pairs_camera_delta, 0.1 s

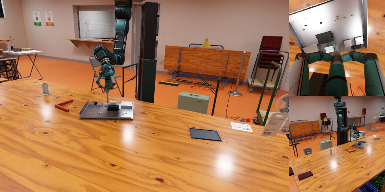R -238 -49 1155, -6 94 33, -74 -26 62, 24, tips 0 -21 136, 18 10 136, -16 9 136. Base. Camera 494, 5 -94 -34

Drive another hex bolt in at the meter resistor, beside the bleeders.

position x=-4 y=-6 z=-27 rotation rx=+0.0 ry=-0.6 rz=-0.2 grip=-15 thumb thumb_x=+0 thumb_y=+13 thumb_z=-7 index index_x=-20 index_y=-13 index_z=-19 middle middle_x=+18 middle_y=-12 middle_z=-16 | base forward=+0 left=+0 turn_left=+0.0
